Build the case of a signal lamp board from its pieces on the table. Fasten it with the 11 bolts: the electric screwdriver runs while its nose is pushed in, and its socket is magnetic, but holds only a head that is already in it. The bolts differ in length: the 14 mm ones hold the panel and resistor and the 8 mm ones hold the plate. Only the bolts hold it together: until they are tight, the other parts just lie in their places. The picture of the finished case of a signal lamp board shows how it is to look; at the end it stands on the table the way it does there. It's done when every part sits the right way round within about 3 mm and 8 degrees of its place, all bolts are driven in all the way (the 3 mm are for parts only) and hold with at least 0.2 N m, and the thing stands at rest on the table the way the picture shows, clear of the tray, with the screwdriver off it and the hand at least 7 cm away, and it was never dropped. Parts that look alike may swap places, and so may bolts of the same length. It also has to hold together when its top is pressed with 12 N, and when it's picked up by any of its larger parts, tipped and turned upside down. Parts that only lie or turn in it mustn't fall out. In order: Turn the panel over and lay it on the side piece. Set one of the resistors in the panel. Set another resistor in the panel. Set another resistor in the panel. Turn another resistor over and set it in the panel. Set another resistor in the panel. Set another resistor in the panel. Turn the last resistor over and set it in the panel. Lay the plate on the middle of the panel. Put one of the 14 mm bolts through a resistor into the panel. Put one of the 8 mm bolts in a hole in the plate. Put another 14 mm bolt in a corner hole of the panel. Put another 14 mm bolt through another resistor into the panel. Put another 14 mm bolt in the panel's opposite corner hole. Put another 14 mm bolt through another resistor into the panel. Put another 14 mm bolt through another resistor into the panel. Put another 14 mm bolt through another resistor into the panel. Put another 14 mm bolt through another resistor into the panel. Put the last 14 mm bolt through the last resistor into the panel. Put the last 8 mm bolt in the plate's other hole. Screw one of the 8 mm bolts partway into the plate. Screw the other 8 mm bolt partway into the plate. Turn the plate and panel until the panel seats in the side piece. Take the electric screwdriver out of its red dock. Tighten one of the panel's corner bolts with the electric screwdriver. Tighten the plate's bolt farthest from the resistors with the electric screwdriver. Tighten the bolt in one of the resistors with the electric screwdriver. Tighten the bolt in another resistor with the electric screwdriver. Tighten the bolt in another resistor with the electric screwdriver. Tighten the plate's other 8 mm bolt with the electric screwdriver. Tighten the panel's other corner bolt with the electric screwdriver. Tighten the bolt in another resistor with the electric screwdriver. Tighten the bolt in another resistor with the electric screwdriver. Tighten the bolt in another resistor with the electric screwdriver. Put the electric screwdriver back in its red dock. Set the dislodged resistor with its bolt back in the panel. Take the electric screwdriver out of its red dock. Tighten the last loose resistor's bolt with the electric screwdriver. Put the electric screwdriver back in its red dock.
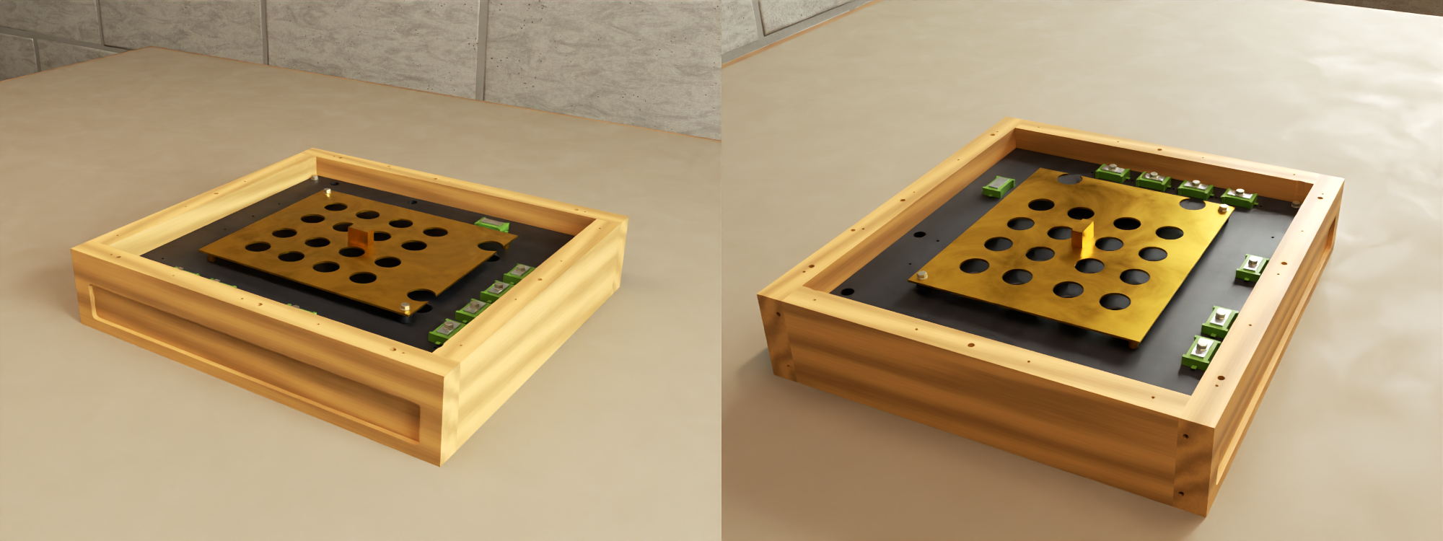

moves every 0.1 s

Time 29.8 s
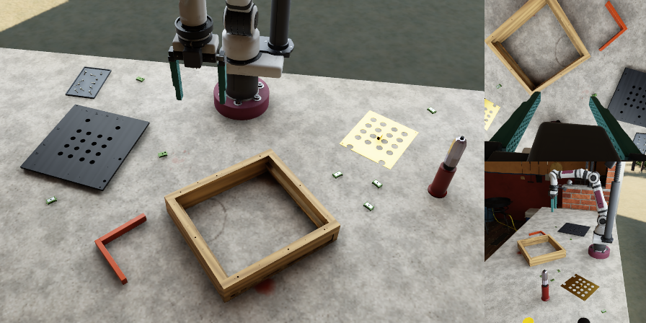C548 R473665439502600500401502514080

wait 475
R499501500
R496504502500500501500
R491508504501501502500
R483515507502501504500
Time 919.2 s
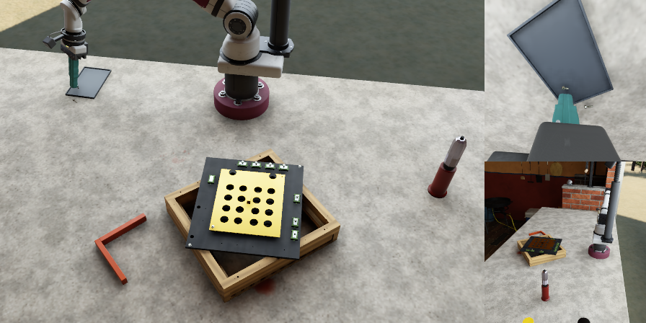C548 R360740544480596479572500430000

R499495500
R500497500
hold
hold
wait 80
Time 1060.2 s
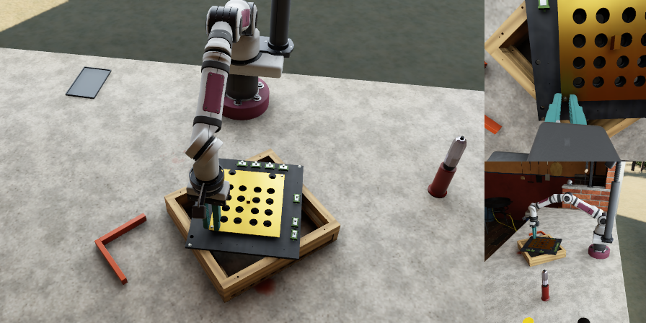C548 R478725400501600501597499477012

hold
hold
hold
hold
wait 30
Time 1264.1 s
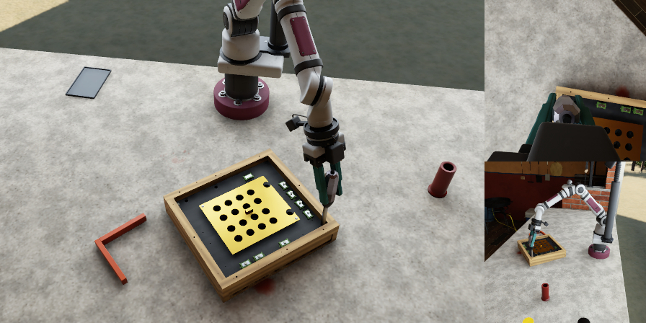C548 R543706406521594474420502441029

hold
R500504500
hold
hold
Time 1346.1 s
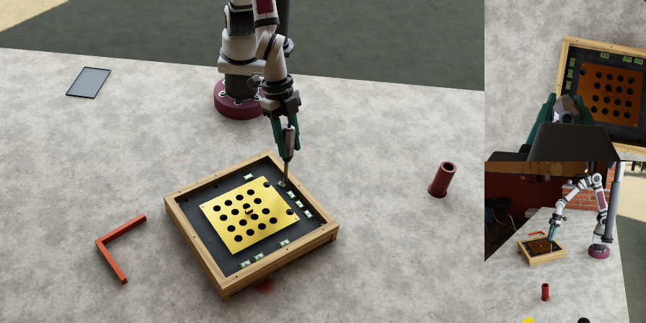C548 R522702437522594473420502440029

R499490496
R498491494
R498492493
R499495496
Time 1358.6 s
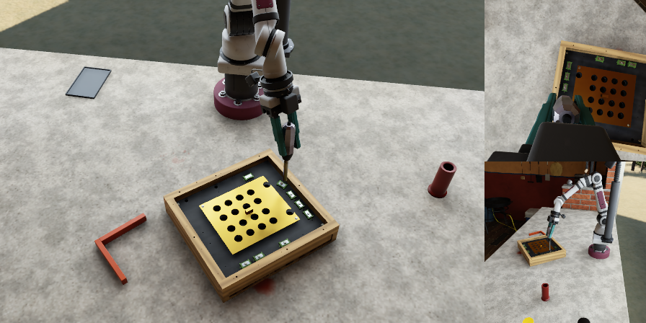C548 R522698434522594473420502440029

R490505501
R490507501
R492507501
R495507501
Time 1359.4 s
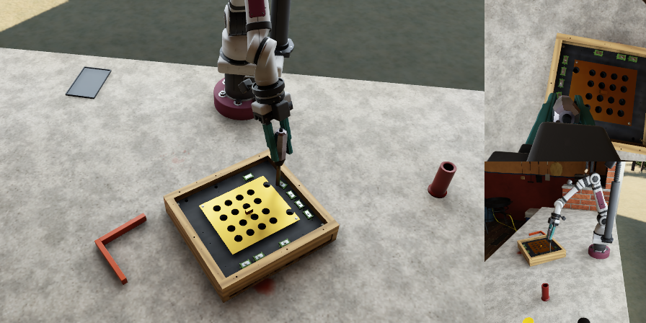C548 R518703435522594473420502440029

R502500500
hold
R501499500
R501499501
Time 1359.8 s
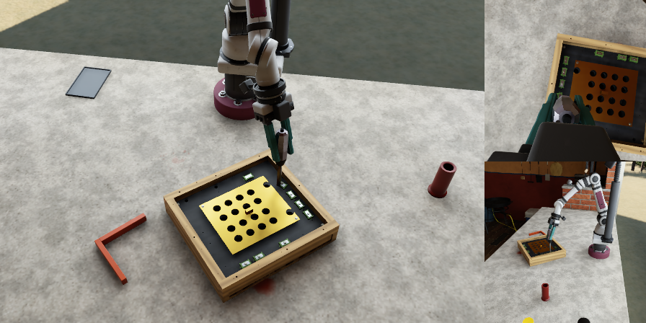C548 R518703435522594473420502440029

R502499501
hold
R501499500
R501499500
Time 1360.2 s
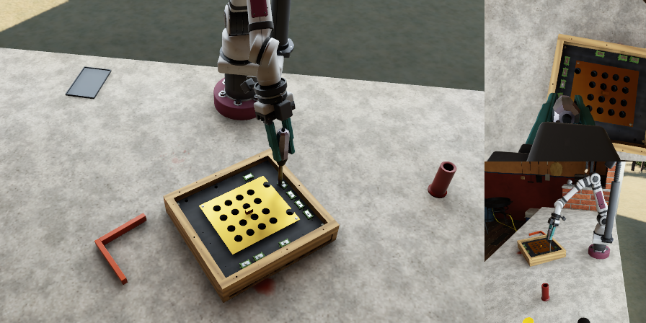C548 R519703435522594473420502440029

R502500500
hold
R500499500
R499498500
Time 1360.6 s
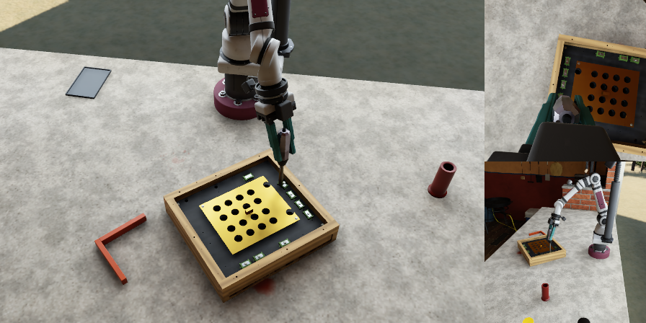C548 R519703435522594473420502440029

R499497500
R499495500
R500492500
R502491499
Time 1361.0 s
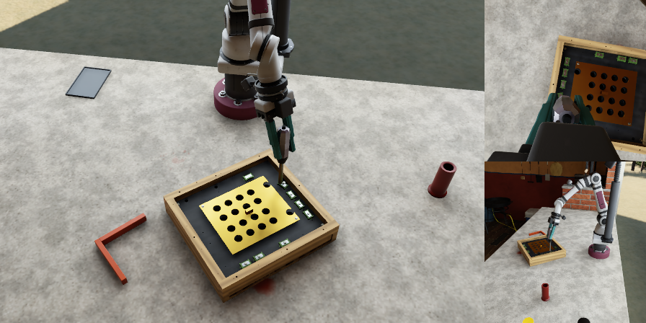C548 R519701435522594473420502440029

R505491498
R507492498
R507494499
R504496499
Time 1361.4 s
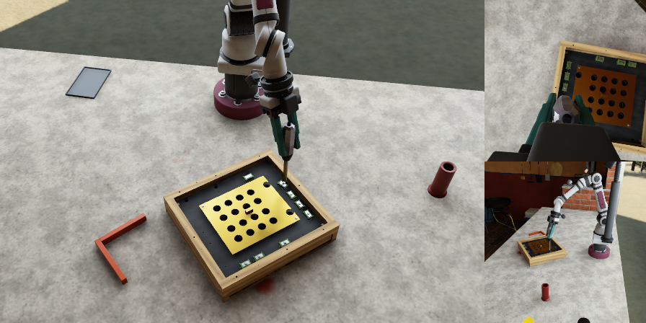C548 R522698434522594473420501440029

hold
hold
hold
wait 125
R496503502
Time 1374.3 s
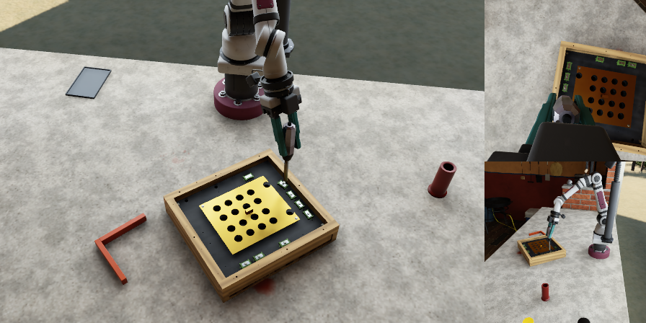C548 R522698434522594473420502440029

R491507504
R492508504
R496508503
R498507502
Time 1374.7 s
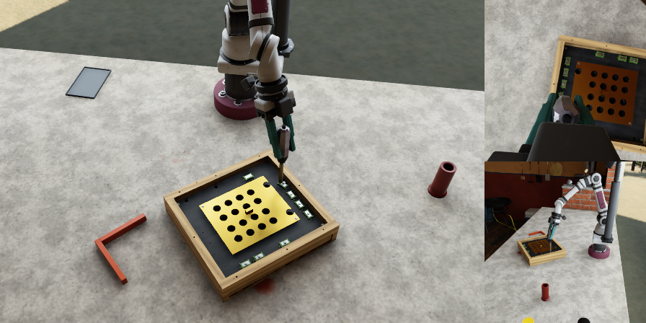C548 R519702436522594473420502440029

R499506501
R500503500
R501500500
R502499500
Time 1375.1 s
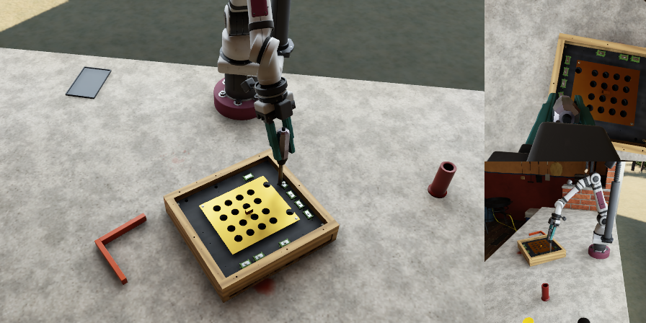C548 R519703436522594473420502440029

R502499500
R500498500
hold
R499495500
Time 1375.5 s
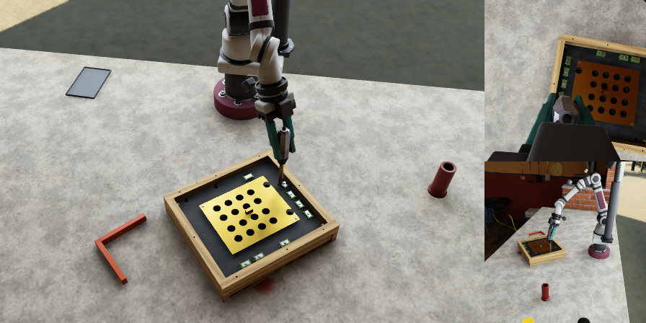C548 R519703436522594473420502440029

R499493501
R501491499
R505491498
R507491496
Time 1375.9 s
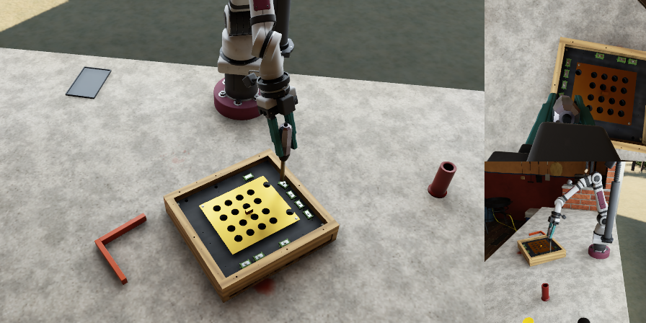C548 R521699435521594473420501440029

R507493496
R504495497
hold
hold
hold
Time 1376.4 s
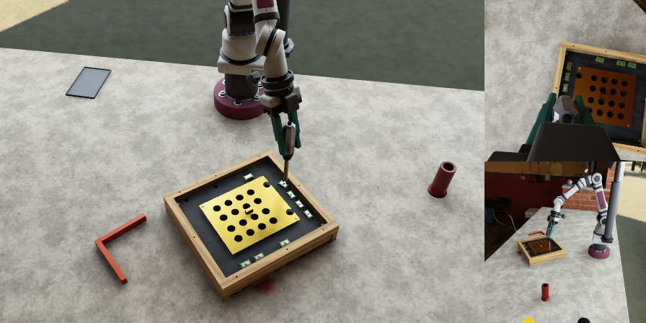C548 R522698434522594473420502440029

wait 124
R504503502
R508508504
R507510504
R503508501
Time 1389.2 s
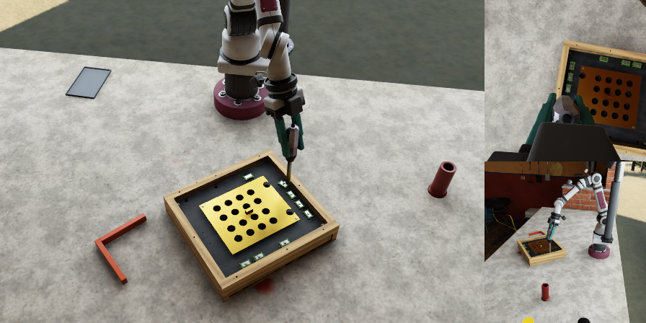C548 R524701435521594473420501440029

R501506500
R500505500
R499503500
hold
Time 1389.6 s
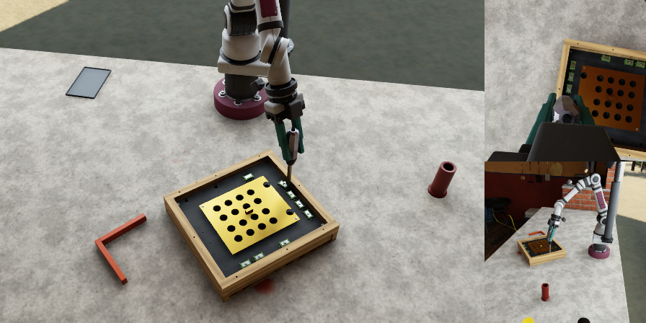C548 R524703435522594473420502440029

R499499501
R498499501
hold
R498500500
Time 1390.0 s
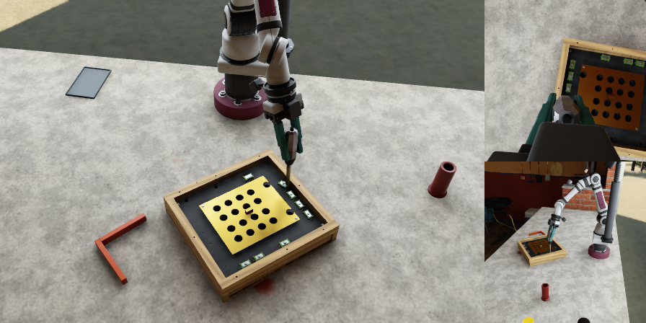C548 R524703436522594473420502440029

hold
R498500501
R498499501
hold
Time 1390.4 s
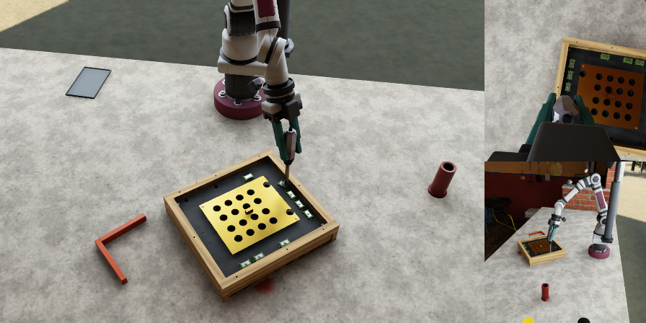C548 R523704436522594473420502440029

hold
R500499501
R501497501
R501495501
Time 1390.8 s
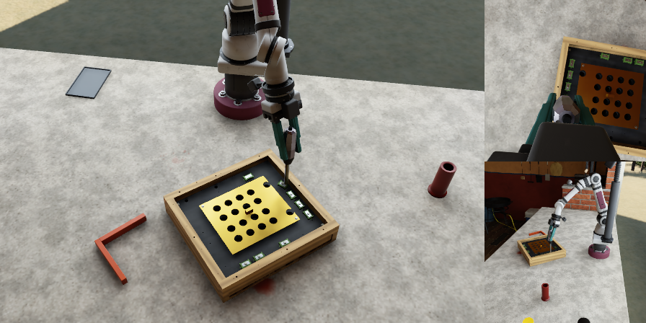C548 R523703436522594473420502440029

R500492500
R499490498
R497489496
R496491495
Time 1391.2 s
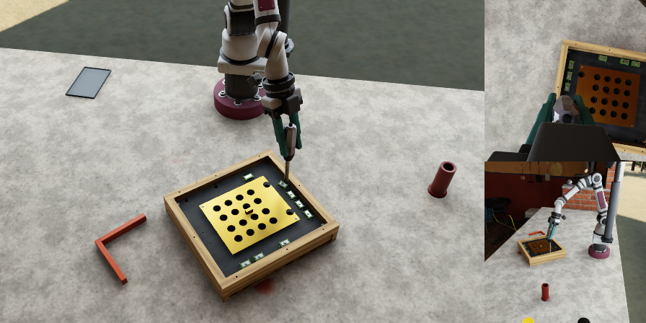C548 R523699435522594473420502440029

R497494496
hold
hold
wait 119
R499500500
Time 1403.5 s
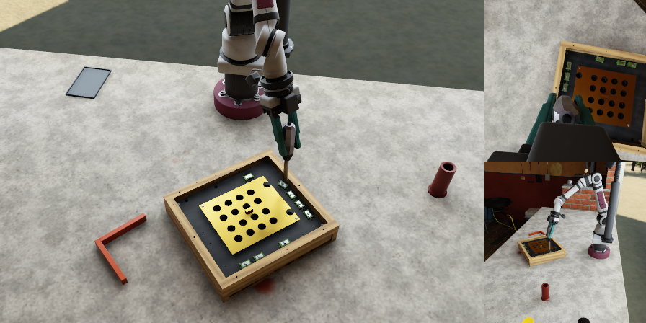C548 R522698434522594473420502440029

R497504501
R496507502
R497507501
R498505500
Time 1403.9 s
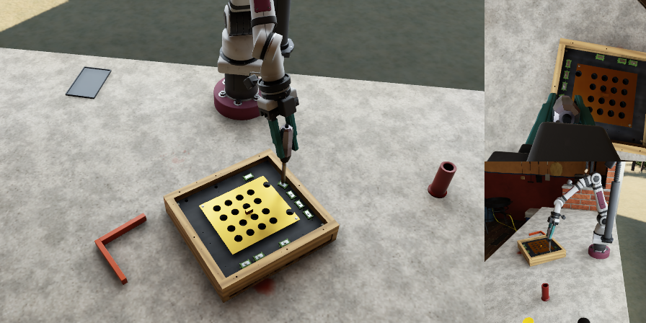C548 R521701435522594473420502440029

R499503500
R500502501
hold
R501501500
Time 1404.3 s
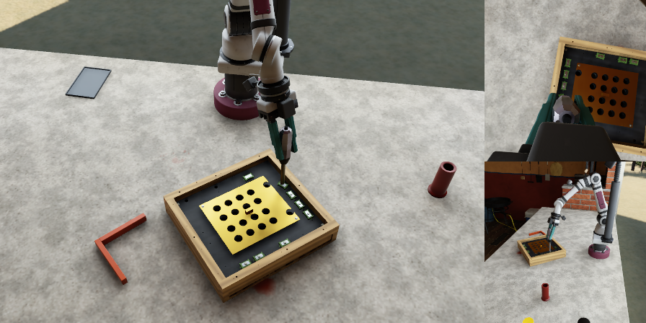C548 R520702435522594473420501440029

R501502500
R501502501
R501502502
hold
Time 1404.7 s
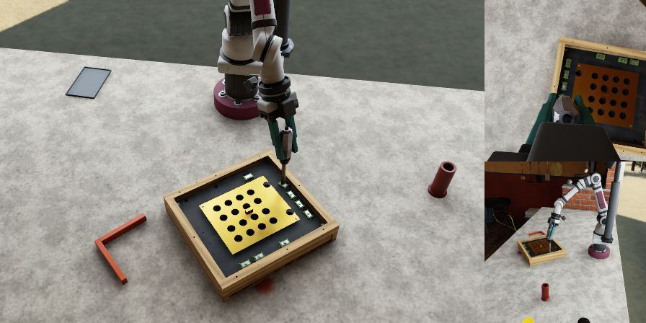C548 R521702435522594473420501440029

R501502502
hold
R501502501
hold
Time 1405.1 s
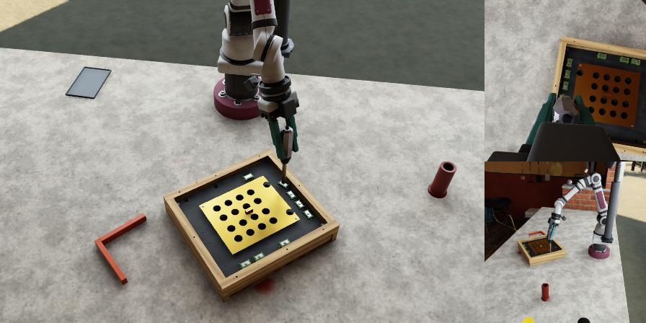C548 R521702435522594473420502440029

R501503500
R500504500
R500504500
R500504501
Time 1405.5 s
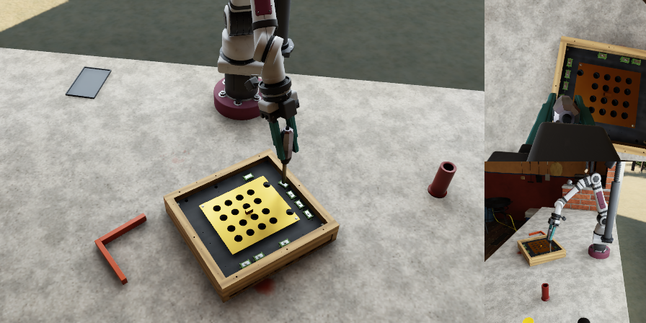C548 R521703435522594473420501440029

hold
hold
hold
hold
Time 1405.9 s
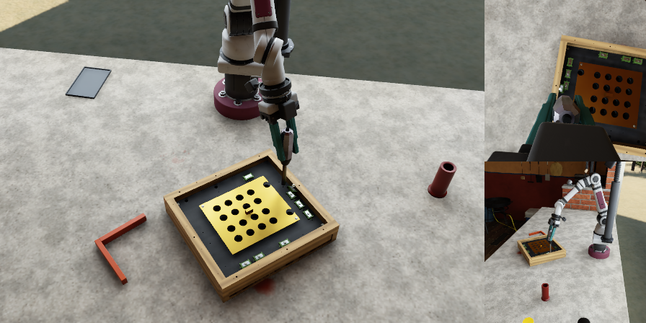C548 R521704436522594473420502440029

hold
hold
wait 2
R500497501
R500496501
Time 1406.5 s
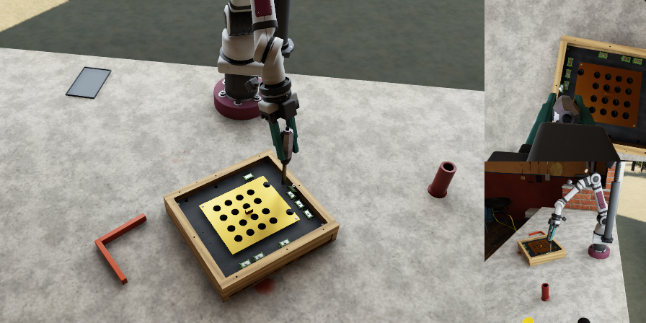C548 R521703436522594473420502440029

hold
R500498500
hold
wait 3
R500500498
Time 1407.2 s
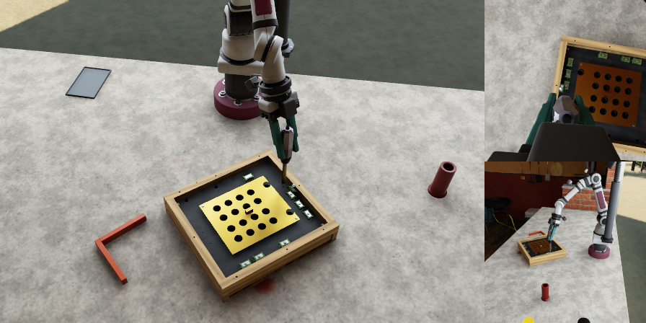C548 R521703436522594473420502440029

R500500496
hold
R499500499
R500502500
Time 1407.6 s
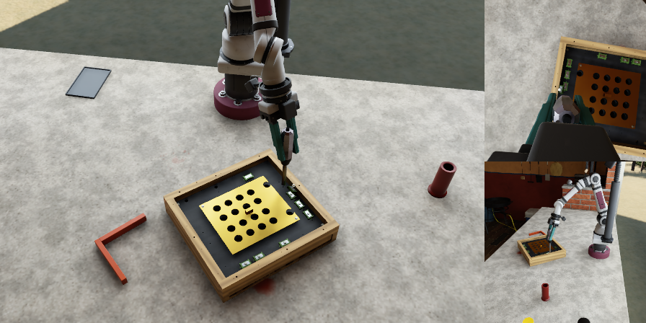C548 R521703435522594473420502440029

R500503501
R500503501
R500502500
hold
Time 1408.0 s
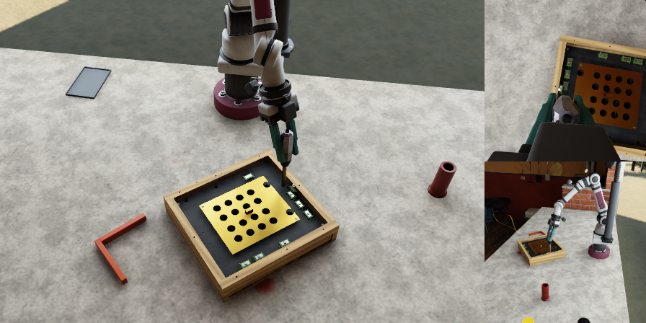C548 R521704435522594473420502440029

R500500500
hold
hold
R499499500
hold
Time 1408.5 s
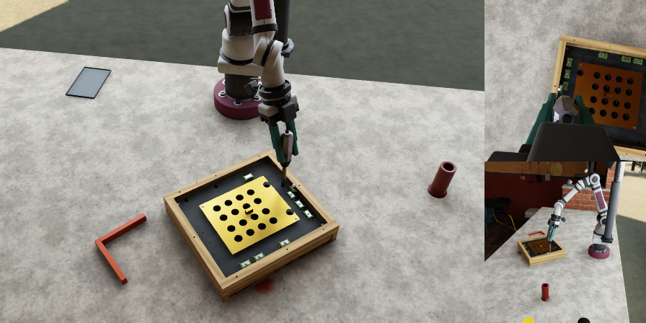C548 R521705435522594473420502440029

hold
hold
R500500500
hold
hold
hold
R500500500
hold
hold
hold
R500500500
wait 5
R501500500
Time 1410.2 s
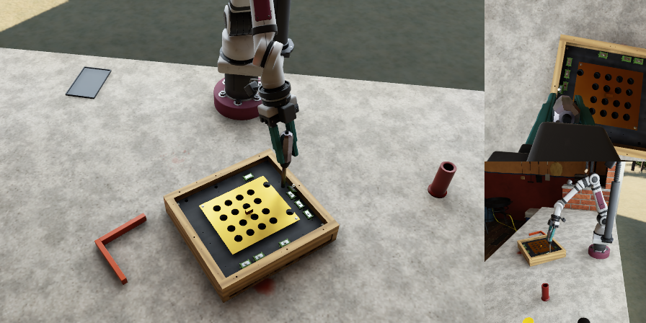C548 R521705435522594473420502440029

hold
R500500501
hold
hold
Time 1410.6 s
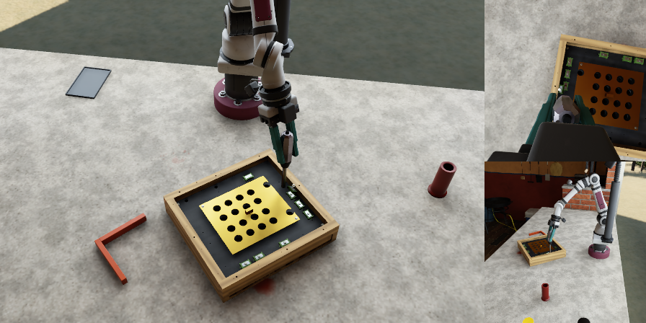C548 R521706435522594473420502440029

hold
hold
R500500500
hold
hold
hold
hold
R500500501
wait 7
